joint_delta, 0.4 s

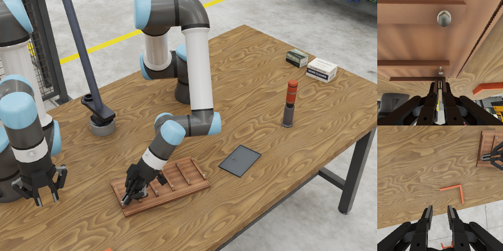R joints -19 -13 108 96 90 -3, 481 -421 301, 1 0 -100, 27 96 0, 30. L joints 34 34 110 159 53 -65, 414 -159 46, -15 -62 -77, 97 -25 1, 6. Camera 1312 -627 1140, -60 49 -63, 65 76 -2

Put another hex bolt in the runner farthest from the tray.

L501503499502500501515
